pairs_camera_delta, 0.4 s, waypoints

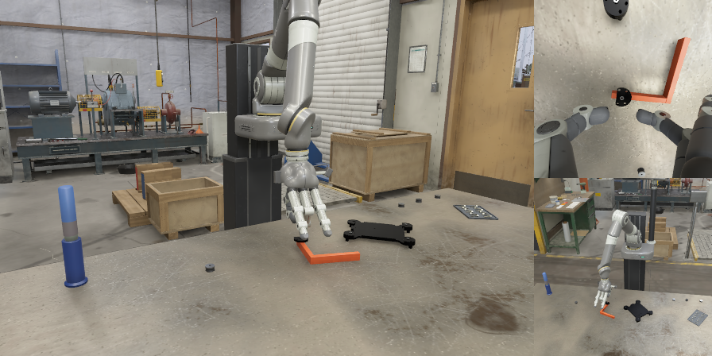R 86 126 1061, 3 98 17, 27 16 -95, 40, tips 0 -33 158, 30 125 157, 0 30 160, -30 125 157. Base. Camera 426, 0 -98 -22

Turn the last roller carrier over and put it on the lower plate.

position x=+0 y=+0 z=-2 rotation rx=+0.2 ry=+3.6 rz=+2.1 grip=+1 thumb thumb_x=+0 thumb_y=+0 thumb_z=+0 index index_x=+0 index_y=+0 index_z=+0 middle middle_x=+0 middle_y=+0 middle_z=+0 ring ring_x=+0 ring_y=+0 ring_z=+0
